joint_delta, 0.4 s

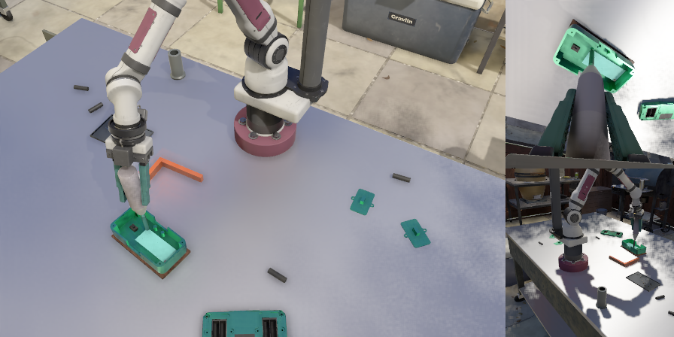R joints 16 22 112 12 38 -62, 425 -68 157, 31 12 -94, -34 94 0, 37. Camera 783 442 936, -54 -34 -77, -52 86 -1

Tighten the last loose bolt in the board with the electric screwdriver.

R499503504504489501490
